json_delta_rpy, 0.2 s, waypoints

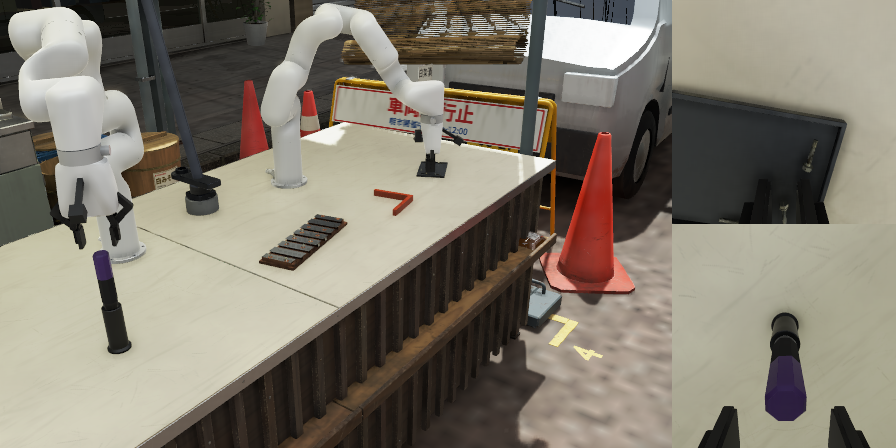R 435 -587 257, 0 0 -100, -68 -73 0, 54. L 414 666 39, 0 0 -100, 59 -81 0, 15. Camera 1492 -1143 757, -58 70 -41, 78 63 -3

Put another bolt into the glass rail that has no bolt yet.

{"left": {"position": {"x": 0.0, "y": 0.3, "z": -0.4}, "rotation": {"roll": 0.0, "pitch": 0.0, "yaw": 3.8}}}
